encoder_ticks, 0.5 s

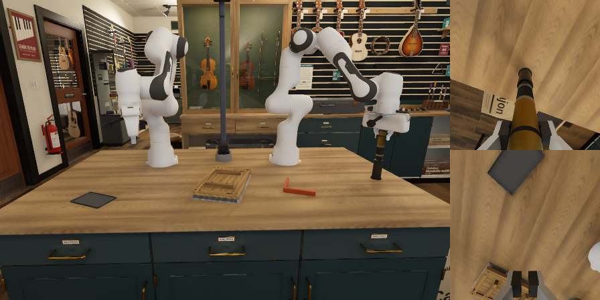R joints -32 -23 31 156 17 45 55, 439 -379 229, 0 0 -100, -94 -34 0, 7. L joints 4 -6 -58 143 -6 41 -116, 333 734 208, 1 -2 -100, -92 -40 0, 31. Camera 1476 -19 463, -97 2 -26, 2 100 -1
1679,1786,2403,3827,2236,2561,2674,7,2090,1975,1383,3674,1975,2517,729,31

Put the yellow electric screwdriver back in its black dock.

1679,1786,2403,3827,2236,2561,2674,9,2095,1991,1377,3675,1995,2508,714,0
